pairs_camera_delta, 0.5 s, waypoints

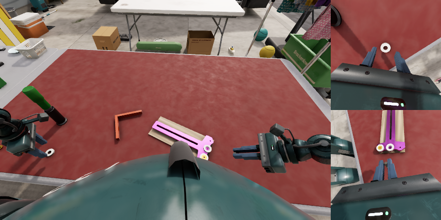R 254 153 479, -71 26 65, 30 -73 61, 11. L -482 151 534, -1 63 78, 48 69 -55, 51. Base. Camera 1318, 0 -63 -78

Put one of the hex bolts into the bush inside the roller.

R: position x=-45 y=+15 z=+16 rotation rx=+4.1 ry=-16.7 rz=+5.3 grip=-10 | L: position x=-1 y=+9 z=+10 rotation rx=+0.0 ry=-0.1 rz=+0.1 | base forward=+0 left=+0 turn_left=+0.0
